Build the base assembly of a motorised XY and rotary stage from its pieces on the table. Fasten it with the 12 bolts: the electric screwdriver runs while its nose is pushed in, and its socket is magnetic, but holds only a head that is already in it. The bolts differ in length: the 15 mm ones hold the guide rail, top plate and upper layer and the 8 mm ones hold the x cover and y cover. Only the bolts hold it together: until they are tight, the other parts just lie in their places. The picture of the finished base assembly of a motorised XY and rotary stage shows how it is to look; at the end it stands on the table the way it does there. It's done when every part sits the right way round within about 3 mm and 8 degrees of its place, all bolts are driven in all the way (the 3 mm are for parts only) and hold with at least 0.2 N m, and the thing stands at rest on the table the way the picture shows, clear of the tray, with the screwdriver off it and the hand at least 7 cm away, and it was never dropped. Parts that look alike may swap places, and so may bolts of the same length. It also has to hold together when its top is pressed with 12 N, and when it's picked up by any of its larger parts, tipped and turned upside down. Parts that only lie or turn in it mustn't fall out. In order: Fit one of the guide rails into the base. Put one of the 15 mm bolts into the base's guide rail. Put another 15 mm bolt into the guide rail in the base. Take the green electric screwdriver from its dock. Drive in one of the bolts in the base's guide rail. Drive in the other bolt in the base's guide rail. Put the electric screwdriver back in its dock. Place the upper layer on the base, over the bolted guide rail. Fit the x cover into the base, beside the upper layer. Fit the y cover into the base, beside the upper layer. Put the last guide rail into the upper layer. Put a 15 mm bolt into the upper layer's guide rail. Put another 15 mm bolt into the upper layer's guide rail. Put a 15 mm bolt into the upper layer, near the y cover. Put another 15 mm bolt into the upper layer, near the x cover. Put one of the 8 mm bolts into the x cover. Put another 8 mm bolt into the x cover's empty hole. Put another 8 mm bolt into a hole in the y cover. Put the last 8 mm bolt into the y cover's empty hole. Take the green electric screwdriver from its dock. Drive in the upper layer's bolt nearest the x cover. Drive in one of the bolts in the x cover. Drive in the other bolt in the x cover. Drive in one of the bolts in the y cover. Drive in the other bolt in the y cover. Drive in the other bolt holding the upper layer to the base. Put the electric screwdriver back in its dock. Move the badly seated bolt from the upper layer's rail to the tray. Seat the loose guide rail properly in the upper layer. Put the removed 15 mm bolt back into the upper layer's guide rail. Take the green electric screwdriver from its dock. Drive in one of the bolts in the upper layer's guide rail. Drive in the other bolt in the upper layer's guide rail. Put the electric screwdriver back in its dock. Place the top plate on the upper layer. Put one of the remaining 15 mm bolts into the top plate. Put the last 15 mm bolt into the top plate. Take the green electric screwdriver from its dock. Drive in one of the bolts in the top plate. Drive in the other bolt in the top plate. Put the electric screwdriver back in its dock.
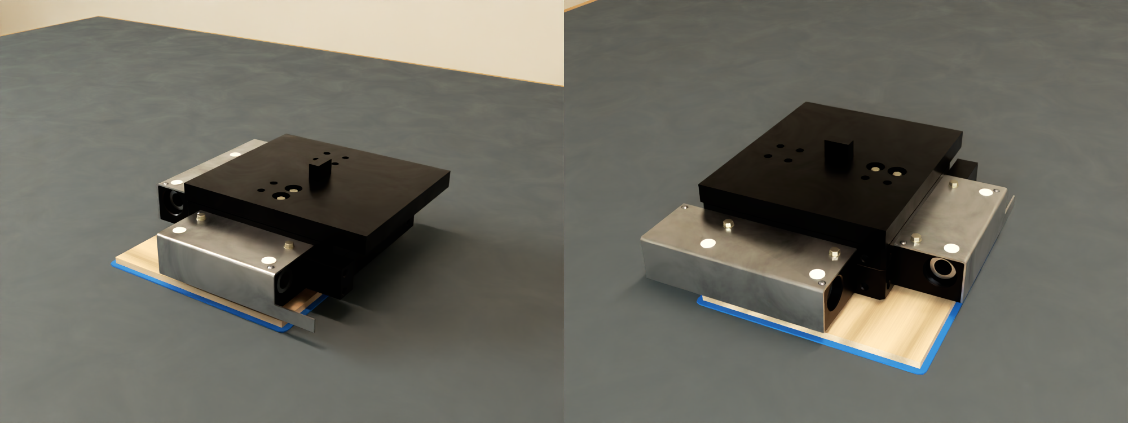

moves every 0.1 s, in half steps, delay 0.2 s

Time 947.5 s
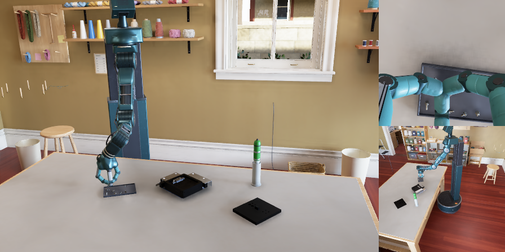C518 R401691628502600503599499487001t500493635i508505636m492505636e416629689

R494496498497470476500m504498498
R496498499499472479500
R496502501497474482500
R494510500498482487500
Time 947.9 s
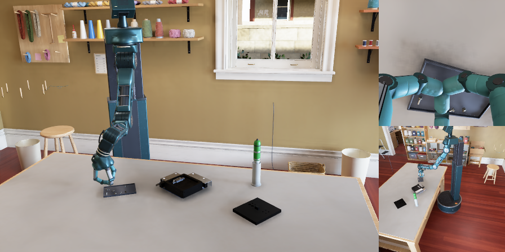C518 R401690628517598503598482509001t500493635i508505636m492505636e411632693

R492522499499490491500
R492524498i496497497
R494518498
R496510499500500500500
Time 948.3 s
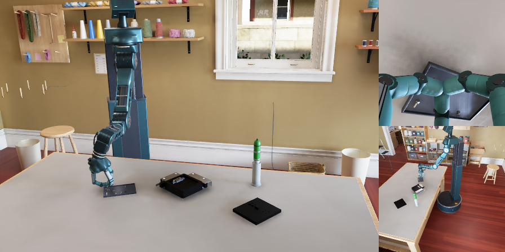C518 R400693628525597505594474520001t500493635i508505636m492505636e408632694

R496504499
R496500499
R496500499
R496500499
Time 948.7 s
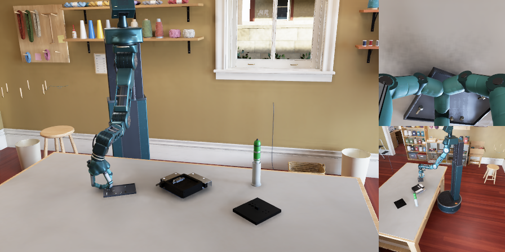C518 R399695627525597505594474520000t500493634i508505636m492505637e408632694

R496496499
R496494499499500504500m504497497
R496494499499500510500
R497496501498500514500t500502499
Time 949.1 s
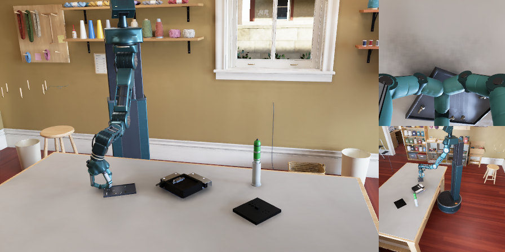C518 R398694627525597505594474520000t500493634i508505636m492505637e408632693

R496496499497500516500
R496498499496500518500
R496498499496500518500
R496500501496500518500m504497497
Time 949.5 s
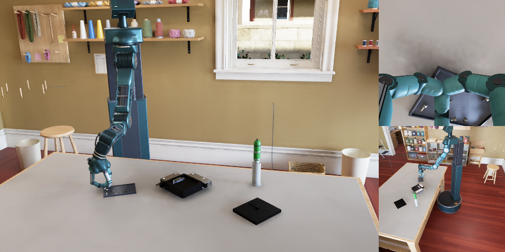C518 R397693627516599503597484521001t500493635i508505636m492505637e409633694

R494498500496500518500i496497498m504497497
R494500500498500514500i497497498m503497498
R494500498499500510500
hold
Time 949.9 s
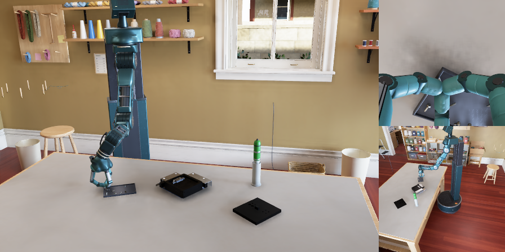C518 R396693627503600501598497521001t500492636i508504636m492505636e412634696

R498500499
Rm503498498
Ri498498498m503498498
Rt500504496i498497498m502497498
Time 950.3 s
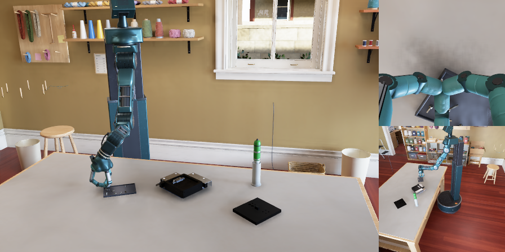C518 R395693627500600500598500521001t500492636i508504636m492504636e413634696

Ri498497498m502497498
Rt500503497i499498499m501498499
Ri499498500m501498500
Rt500502498i500499500m500499500
Ri500499500m500499500
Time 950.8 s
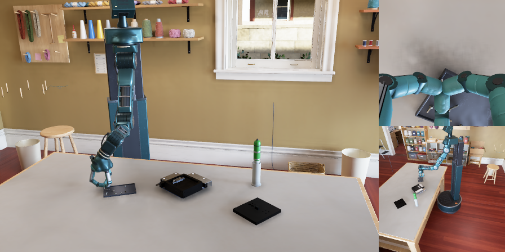C518 R395693627500600500598500521001t500492636i508504636m492505636e413634696

Ri500499500m500499500
Rt500501498i500499500m500499500
Rt500501499
Rt500501500
Rt500499501i501500500m499500500
Rt500498501i501501500m498501500
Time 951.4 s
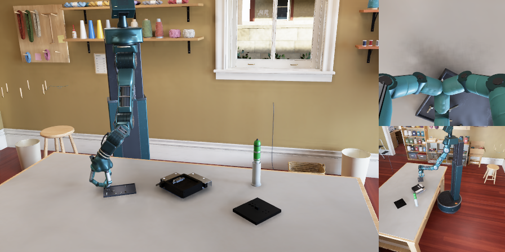C518 R395693626500600500598500521001t500492636i508505636m492505636e413634696

Rt500499500m499500500
Rt500498500m499501500
Rt500498500i501501500
Rt500497501
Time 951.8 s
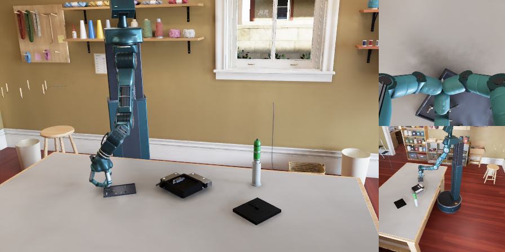C518 R395693626500600500598500521003t500491636i509505636m491505636e413634696

Rt500498500
Rt500499500
hold
hold
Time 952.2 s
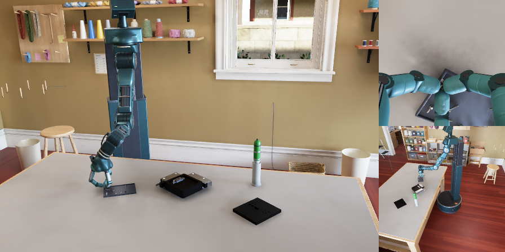C518 R395693627500600500598500521006t500488636i510506636m490506636e413634696

hold
hold
hold
R500502500
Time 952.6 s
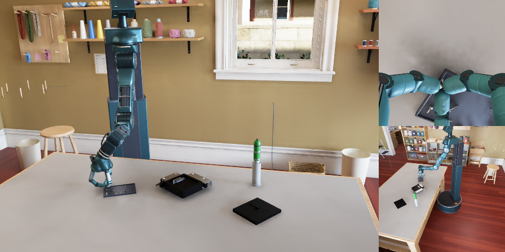C518 R395693627500600501598500521006t500488636i510506636m490506636e413634696

R500504500
hold
hold
hold
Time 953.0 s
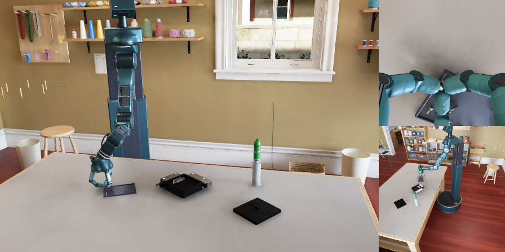C518 R395694627500600501598500521006t500488636i510506636m490506636e413634696

hold
hold
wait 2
Rt500504500i497498500m503498500
Rt500505500i496498500m504498500
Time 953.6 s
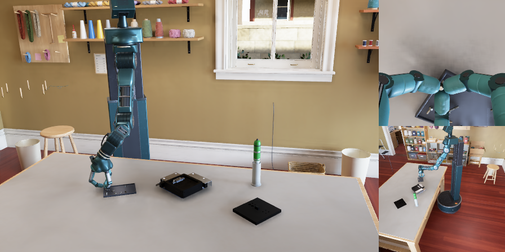C518 R395694626500600500598500521006t500488636i510506636m490506636e413634696

Rt500505500i496498500m504498500
Rt500500499i499499499m501499499
R500502500t500502497i496498496m504498496
hold
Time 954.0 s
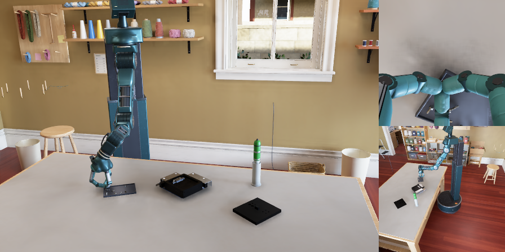C518 R395693626500600500598500521001t500492637i508505637m492505637e413634696

Rt500503498i495497497m504498497
hold
hold
R500498500
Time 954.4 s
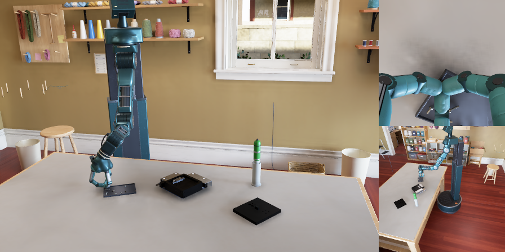C518 R395693626500600500598500521001t500491635i508504636m492504636e413634696

R502496501
R502492501
R504488501i496498497
R504486501
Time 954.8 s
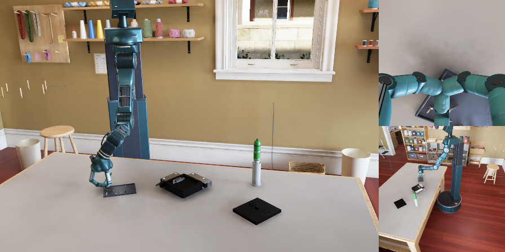C518 R395693627500600500598500521000t500491636i507504636m493504636e413634696

R504488501
hold
R502498501
hold
